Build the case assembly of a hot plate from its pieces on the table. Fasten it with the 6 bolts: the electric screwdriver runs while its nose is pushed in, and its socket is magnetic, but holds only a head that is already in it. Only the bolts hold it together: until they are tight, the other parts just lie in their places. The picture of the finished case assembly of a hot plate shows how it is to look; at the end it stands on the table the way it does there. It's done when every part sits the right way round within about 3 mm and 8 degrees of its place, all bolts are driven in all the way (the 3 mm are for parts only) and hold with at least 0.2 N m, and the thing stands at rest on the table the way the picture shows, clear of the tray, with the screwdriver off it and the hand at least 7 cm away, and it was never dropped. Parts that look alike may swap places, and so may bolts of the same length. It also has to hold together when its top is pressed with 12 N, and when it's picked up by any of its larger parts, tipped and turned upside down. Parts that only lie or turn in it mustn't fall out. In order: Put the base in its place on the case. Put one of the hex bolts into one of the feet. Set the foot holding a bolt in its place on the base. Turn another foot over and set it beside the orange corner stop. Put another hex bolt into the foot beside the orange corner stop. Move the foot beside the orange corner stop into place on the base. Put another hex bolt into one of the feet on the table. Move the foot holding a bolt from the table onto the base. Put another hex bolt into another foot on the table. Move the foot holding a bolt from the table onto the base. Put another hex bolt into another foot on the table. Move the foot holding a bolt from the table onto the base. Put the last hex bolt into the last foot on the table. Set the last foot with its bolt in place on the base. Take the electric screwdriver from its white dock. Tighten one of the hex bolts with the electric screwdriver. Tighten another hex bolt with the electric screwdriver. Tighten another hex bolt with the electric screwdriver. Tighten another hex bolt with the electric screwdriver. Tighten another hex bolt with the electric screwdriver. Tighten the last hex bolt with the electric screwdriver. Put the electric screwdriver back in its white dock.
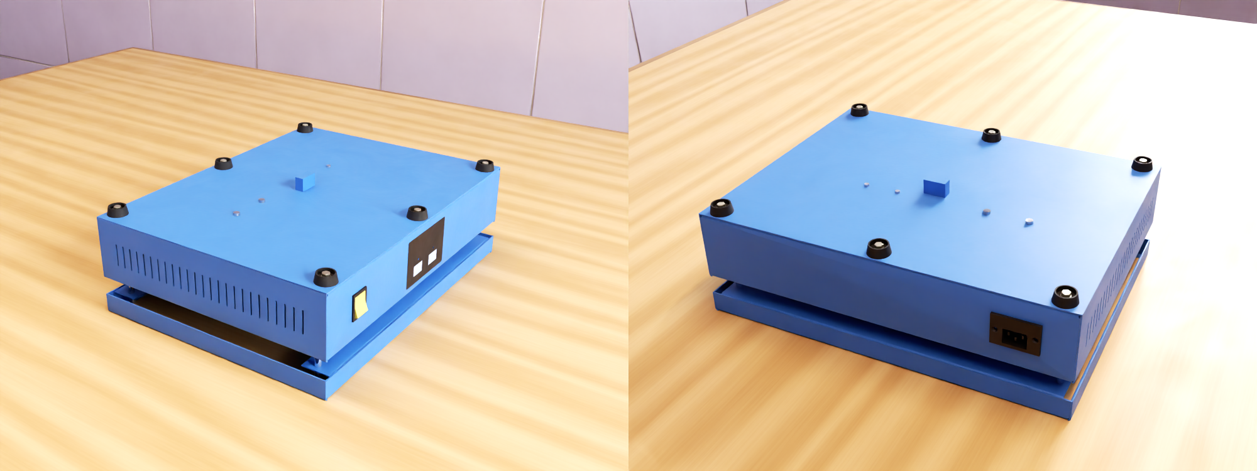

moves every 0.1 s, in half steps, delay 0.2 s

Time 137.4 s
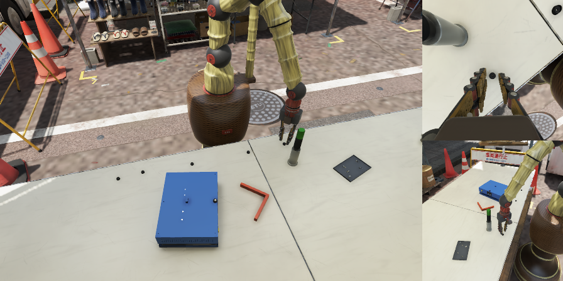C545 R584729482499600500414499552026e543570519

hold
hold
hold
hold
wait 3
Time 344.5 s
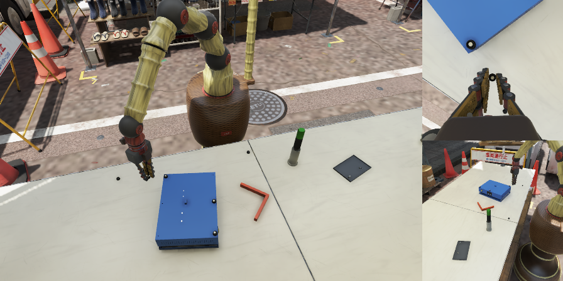C545 R424716417498600500448499414015e464578487

R556468415
R557480413
R559490414
R552498424
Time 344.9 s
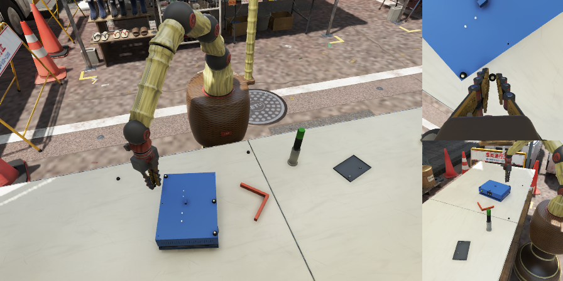C545 R436709397499600500448499414015e471581479

R542506439
R525512464
R514512483497500501500
R506508499
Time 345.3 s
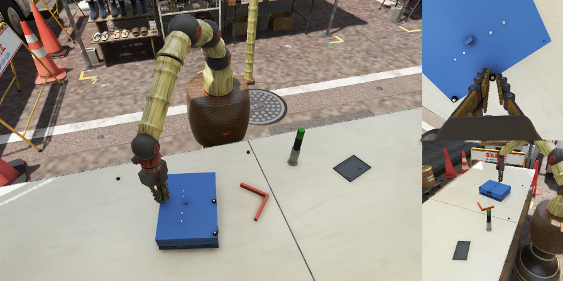C545 R444710385499600500448499414015e475586472

hold
R501496503
hold
hold
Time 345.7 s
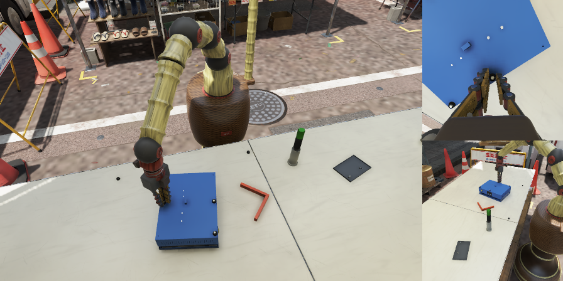C545 R445712383498600499448498414015e475588471

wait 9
R499498504
R495498507
R493500510
R492502509
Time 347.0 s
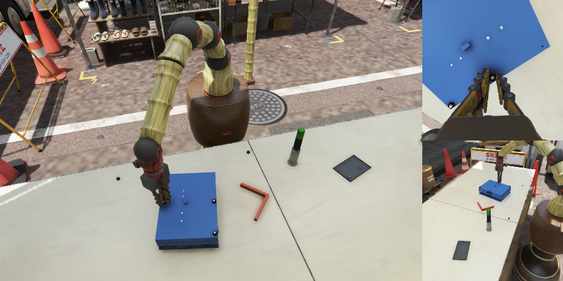C545 R445712384499600499448498414015e475588471

R494504508
R497502505
R501500503
hold
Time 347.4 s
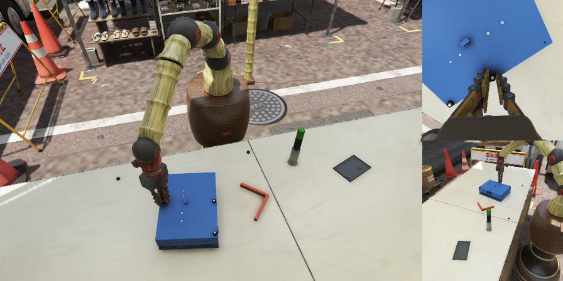C545 R443713385499600499449498414015e474589471

hold
hold
hold
hold
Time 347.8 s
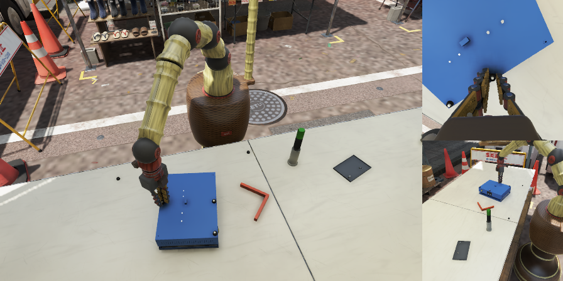C545 R443713385499600499448498414014e474589471

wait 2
R501500503
R499502502
R500504500
hold
R503498502
R504498505
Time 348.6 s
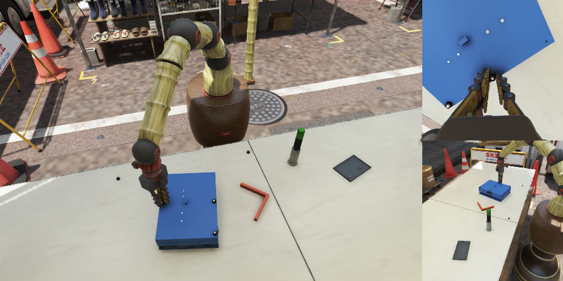C545 R443715384499600499448499414014e474590470

hold
R501498506
R498496503
hold
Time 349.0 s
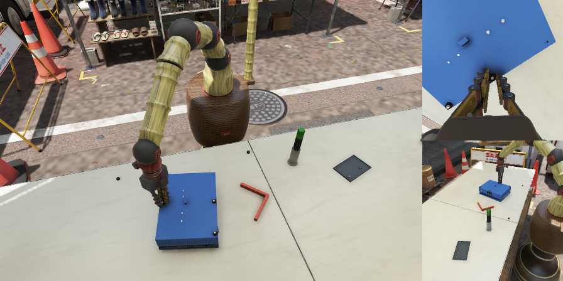C545 R443715385499600499448498414014e474589471

R500496500
R503496499
hold
hold
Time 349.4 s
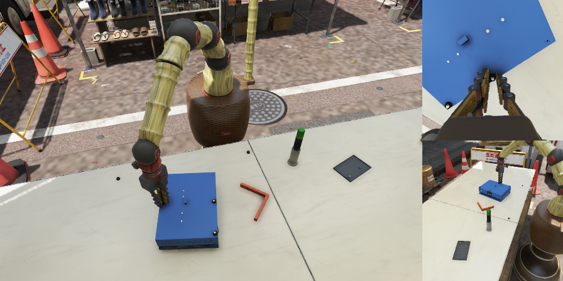C545 R443715385499600499448499414014e474590470

R502498504
R501500503
hold
hold
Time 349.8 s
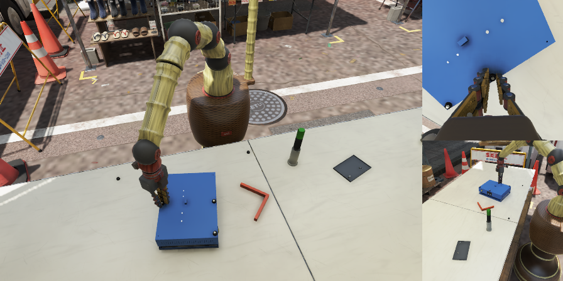C545 R443715385499600499448498414014e474590470

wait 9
R502498504500500500510
hold
R502496504
hold
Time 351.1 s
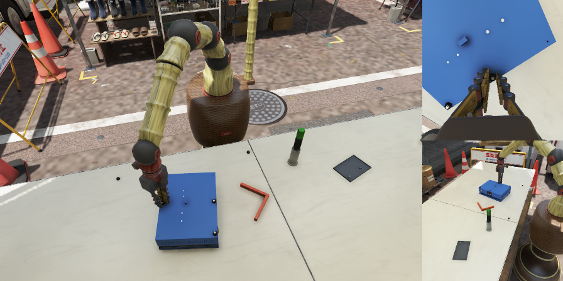C545 R443715385499600499449499414014e474590470

hold
hold
R502498504
hold
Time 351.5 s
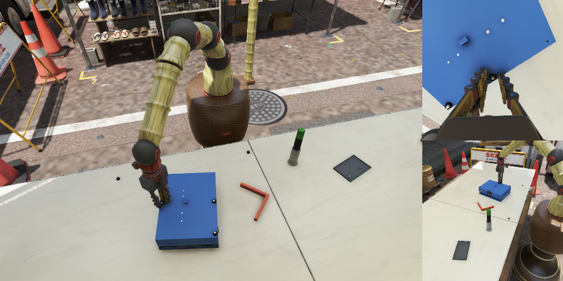C545 R443715385499600499448499414024e474590470

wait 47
R502492504
R502482504
R511468505499504502486
R530456509499510502500
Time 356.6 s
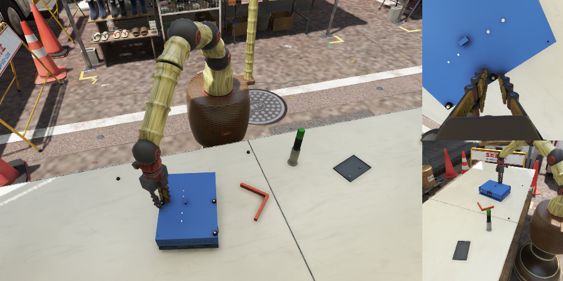C545 R443715385499600499448499414025e474589471

R559458514500516500500
R585468517500524500500
R598480519501530498500
R601484519501534498500
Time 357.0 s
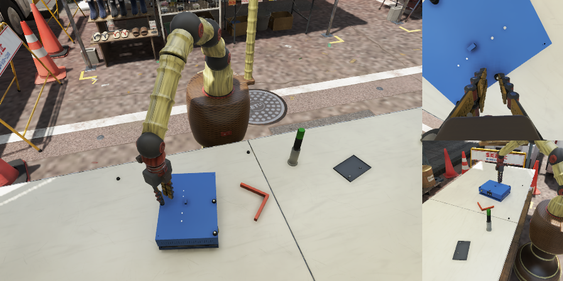C545 R449708386498600499443498418025e478584474

R600486518500534500500
R603490520500534500500
R603496523501532498500
R605498524501530498500
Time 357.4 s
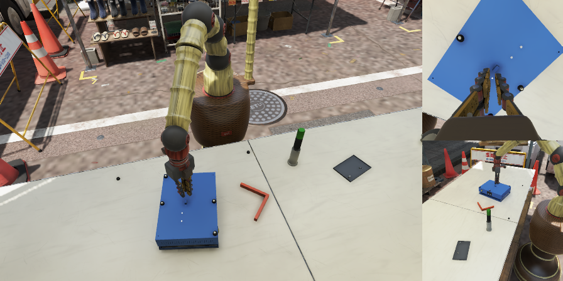C545 R469705389498600499426498432011e488578477

R605502524499530497500
R605508524498530499500
R602512524500530500500
R602512524501530498500
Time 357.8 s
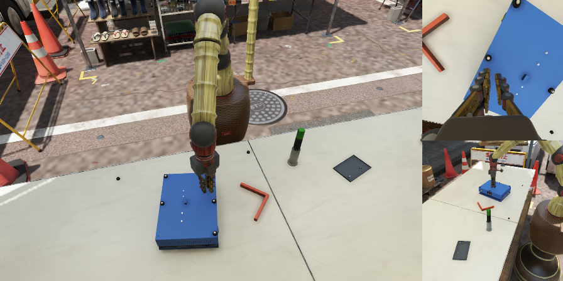C545 R492706394498600499412498452011e500574480

R602510524499532497500
R598508527499532497500
R597508528501532498500
R598508527501532498500
